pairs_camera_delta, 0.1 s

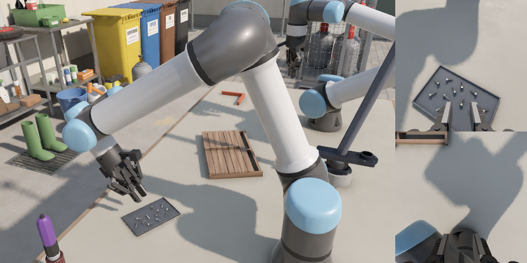R 389 -249 1375, 2 88 47, -8 -46 88, 30. L -174 175 965, 56 81 17, -38 44 -81, 22. Camera 1454, -2 -88 -47

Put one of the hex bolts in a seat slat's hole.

R: position x=+0 y=+0 z=+0 | L: position x=+5 y=+7 z=+4 rotation rx=-3.1 ry=+8.1 rz=-3.4
